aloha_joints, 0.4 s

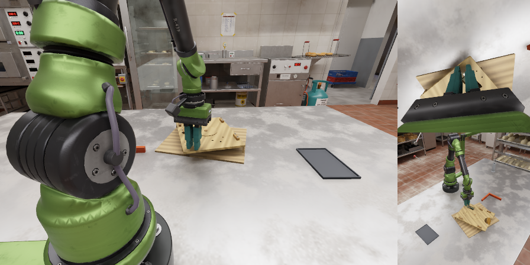R joints 24 19 4 125 -13 42 -10, 308 -119 49, 0 0 -100, 35 94 0, 13. Camera -174 -122 314, 90 -2 -43, -3 -100 -1
[0.428, 0.324, 0.064, 2.188, -0.220, 0.731, -0.173, 0.14]

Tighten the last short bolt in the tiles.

[0.490, 0.328, 0.122, 2.183, -0.253, 0.735, -0.452, 0.14]
